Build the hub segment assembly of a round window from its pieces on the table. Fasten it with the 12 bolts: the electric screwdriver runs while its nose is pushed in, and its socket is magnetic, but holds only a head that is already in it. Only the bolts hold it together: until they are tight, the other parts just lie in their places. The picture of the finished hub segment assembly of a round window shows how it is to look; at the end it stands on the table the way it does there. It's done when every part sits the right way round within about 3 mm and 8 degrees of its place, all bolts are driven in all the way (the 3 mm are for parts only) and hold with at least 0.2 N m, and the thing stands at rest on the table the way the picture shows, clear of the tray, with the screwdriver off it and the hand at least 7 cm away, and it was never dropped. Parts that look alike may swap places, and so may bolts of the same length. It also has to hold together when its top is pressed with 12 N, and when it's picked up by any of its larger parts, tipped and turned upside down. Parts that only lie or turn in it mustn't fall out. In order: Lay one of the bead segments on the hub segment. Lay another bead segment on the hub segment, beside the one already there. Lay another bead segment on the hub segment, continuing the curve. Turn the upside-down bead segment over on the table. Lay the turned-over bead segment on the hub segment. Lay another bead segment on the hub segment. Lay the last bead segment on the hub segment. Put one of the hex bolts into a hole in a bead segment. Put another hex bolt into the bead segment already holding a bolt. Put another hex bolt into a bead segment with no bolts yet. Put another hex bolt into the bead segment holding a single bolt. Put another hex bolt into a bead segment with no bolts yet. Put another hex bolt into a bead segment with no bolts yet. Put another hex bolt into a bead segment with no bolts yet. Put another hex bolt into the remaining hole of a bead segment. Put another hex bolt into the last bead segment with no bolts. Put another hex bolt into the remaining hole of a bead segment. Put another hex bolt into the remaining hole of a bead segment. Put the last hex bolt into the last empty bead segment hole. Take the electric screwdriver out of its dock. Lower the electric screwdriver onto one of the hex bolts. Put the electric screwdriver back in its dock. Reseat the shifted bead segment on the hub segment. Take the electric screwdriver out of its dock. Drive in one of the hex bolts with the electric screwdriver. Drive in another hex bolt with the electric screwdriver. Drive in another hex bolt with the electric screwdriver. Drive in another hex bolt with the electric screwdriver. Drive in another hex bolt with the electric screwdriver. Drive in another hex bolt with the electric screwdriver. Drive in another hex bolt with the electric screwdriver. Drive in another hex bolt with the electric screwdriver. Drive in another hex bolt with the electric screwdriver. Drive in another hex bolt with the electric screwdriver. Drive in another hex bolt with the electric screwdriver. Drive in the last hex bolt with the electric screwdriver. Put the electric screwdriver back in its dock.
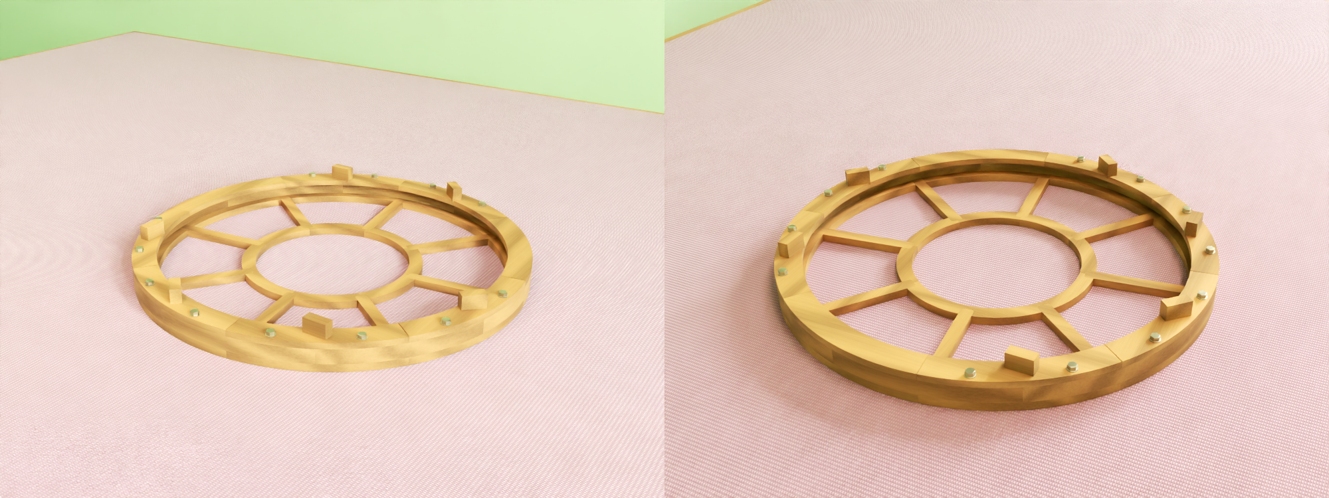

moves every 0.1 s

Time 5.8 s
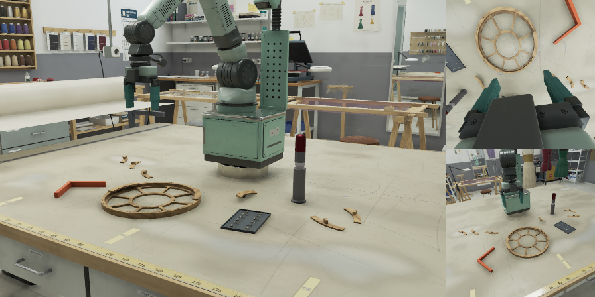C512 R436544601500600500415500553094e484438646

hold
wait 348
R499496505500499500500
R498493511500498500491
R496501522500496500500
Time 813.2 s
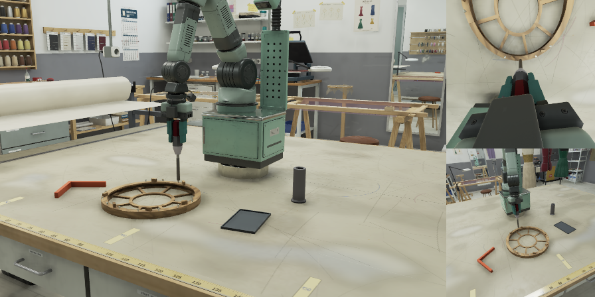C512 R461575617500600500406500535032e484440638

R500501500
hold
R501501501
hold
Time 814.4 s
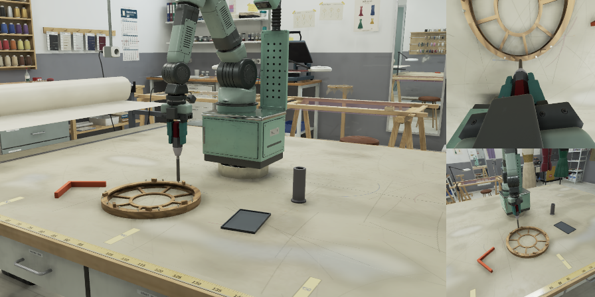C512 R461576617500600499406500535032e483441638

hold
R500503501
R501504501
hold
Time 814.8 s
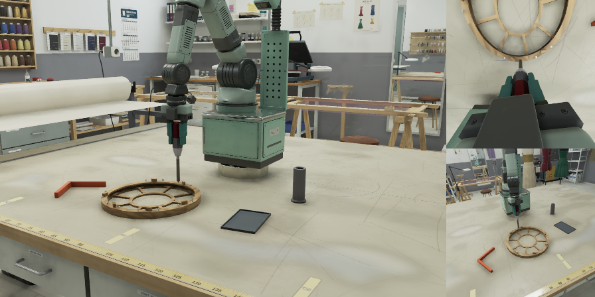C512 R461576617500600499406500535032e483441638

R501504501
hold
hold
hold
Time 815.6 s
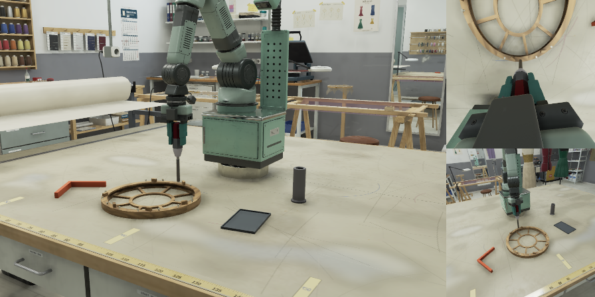C512 R461577617500600500406500535032e482442637

R501504501
hold
hold
hold
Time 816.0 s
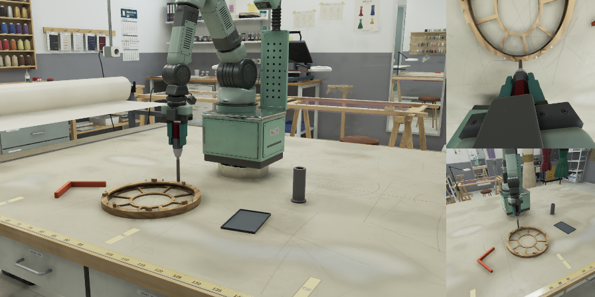C512 R461577617499600499406500535032e482442637

hold
hold
hold
R500504501
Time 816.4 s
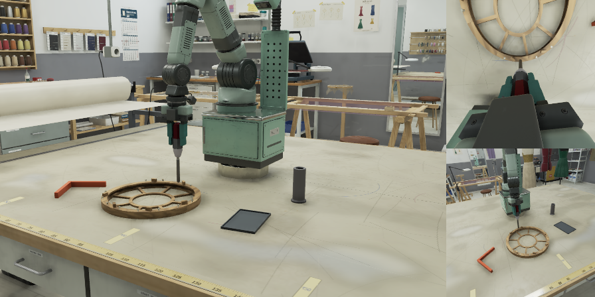C512 R461577617499600499406500535032e482442637

hold
hold
hold
hold
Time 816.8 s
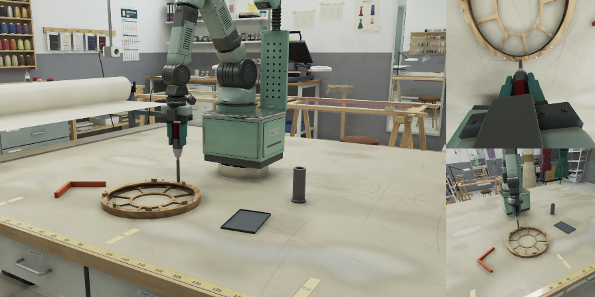C512 R461577617500600499406500535032e482442637

hold
hold
hold
R500504500
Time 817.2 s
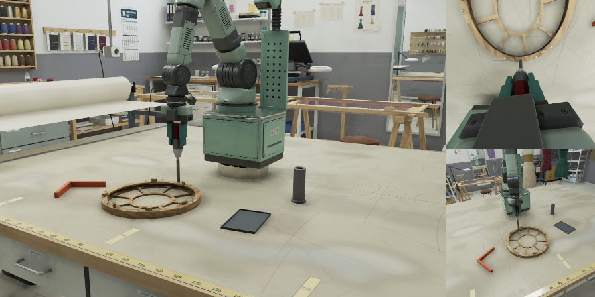C512 R461577617500600499406500535032e482442637

hold
hold
hold
hold
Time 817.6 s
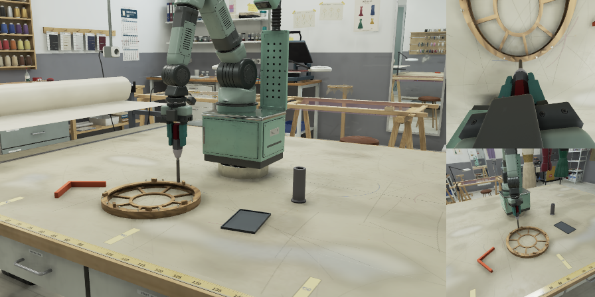C512 R461577617500600500406500535032e482442637

hold
hold
R501504501
hold
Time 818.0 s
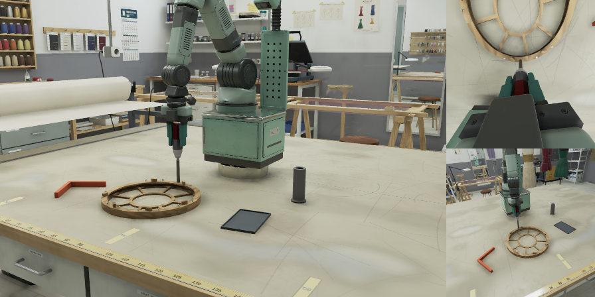C512 R461578617500600499406500535032e482442637

R500503501
R500503501
hold
hold
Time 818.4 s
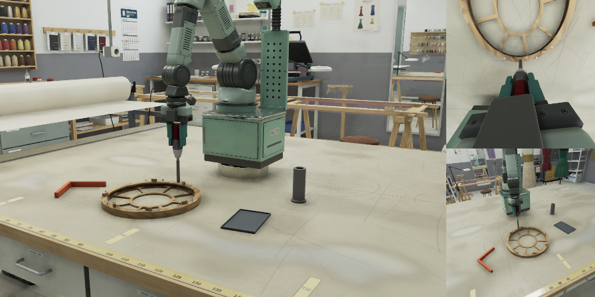C512 R461578617500600499406500535032e481442637

hold
hold
hold
hold
hold
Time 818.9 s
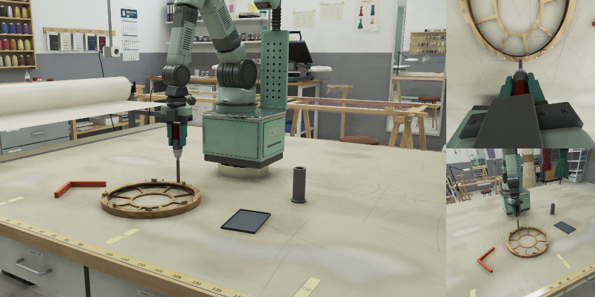C512 R461578617500600499406500535032e481442637

hold
hold
hold
hold
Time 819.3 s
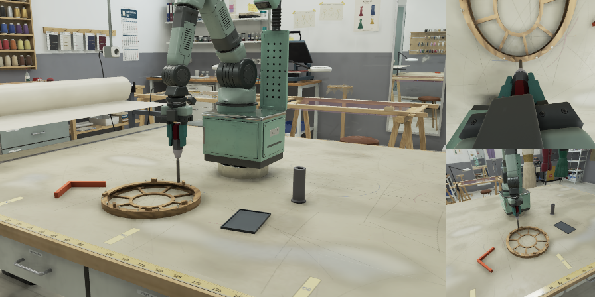C512 R461578617500600499406500535032e481442637

hold
hold
hold
hold
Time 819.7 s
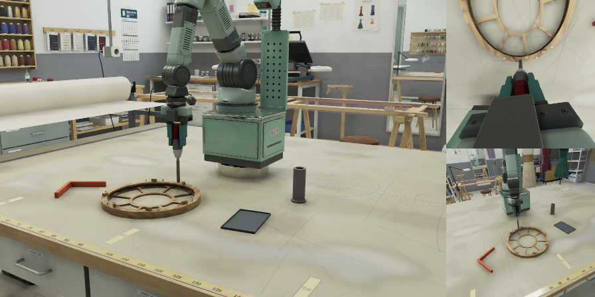C512 R461578617500600499406500535032e481442637

hold
hold
hold
hold
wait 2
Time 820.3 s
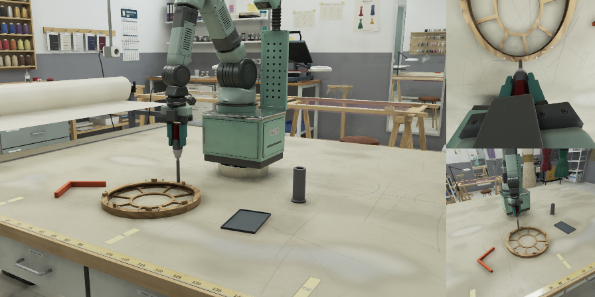C512 R461578617500600499406500535032e481442637

hold
hold
hold
hold
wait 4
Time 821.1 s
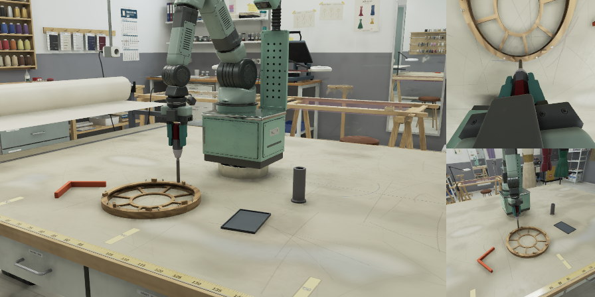C512 R461578617500600499406500535032e481442637

hold
hold
hold
hold
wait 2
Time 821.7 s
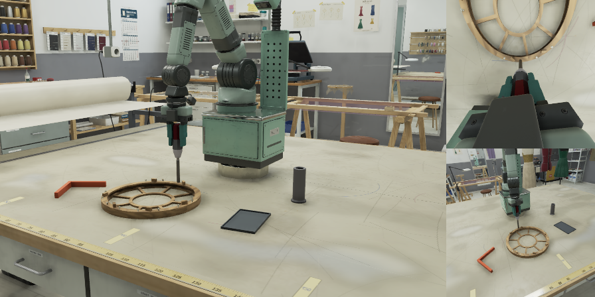C512 R461578617500600499406500535032e481442637

hold
hold
hold
hold
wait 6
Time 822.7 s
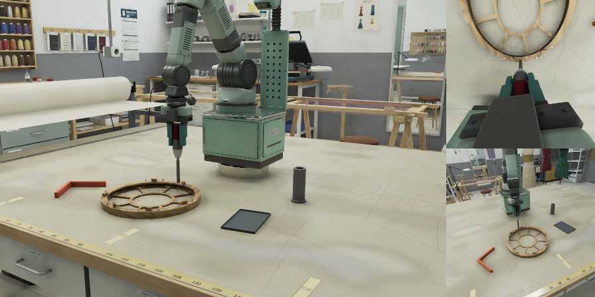C512 R461578617500600499406500535032e481442637

hold
hold
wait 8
R500501501
R499499500500500499500
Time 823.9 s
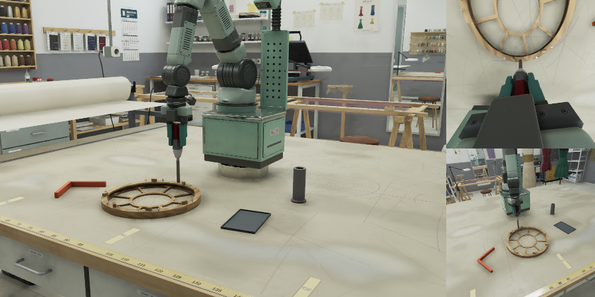C512 R461577617500600499406500535032e482442637

R498498500500500498500
R495499501500500495500
R491500501499500492500
R487500502498500489500
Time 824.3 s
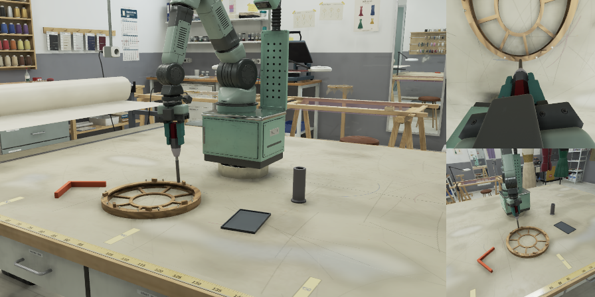C512 R459577618507600498406507535032e477443640

R485501503498500488500
R483502503498500487500
R483503502498500487500
R483503502497500487500
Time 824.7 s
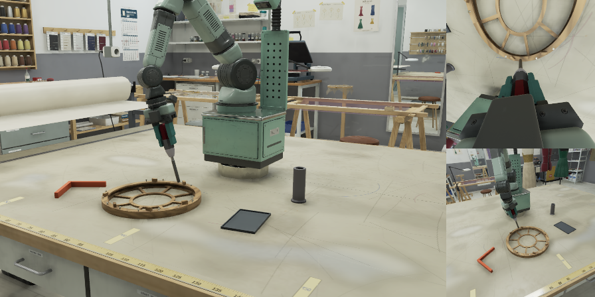C512 R453578619527596496410526534032e464448646

R486503502497500489500
R488502501498501492500
R491501501499501494500
R494494501
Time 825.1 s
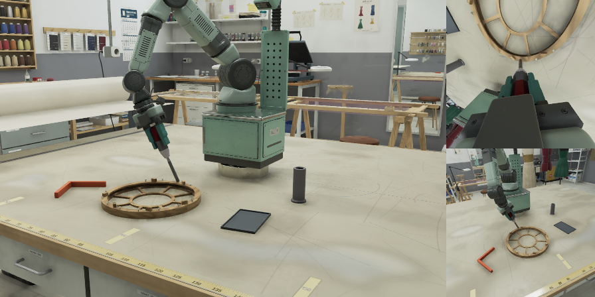C512 R448579620539592494414539534032e455454649

R497485500499500501500
R499479499500500507500
R500481500502500512500
R500485500503500516500
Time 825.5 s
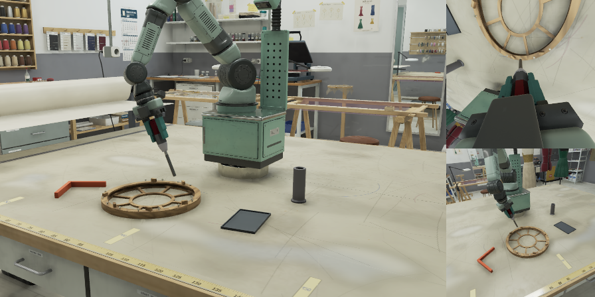C512 R447572619531595494411531534032e463447650

R500491501503500517500
R499495501503500517500
R499500500503500516500
R500504500502500512500
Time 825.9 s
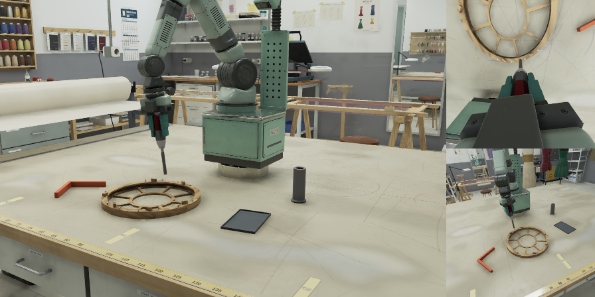C512 R447570620507600498407507535032e475441646

R501507500501500508500
R500506500501500504500
R500503500
hold
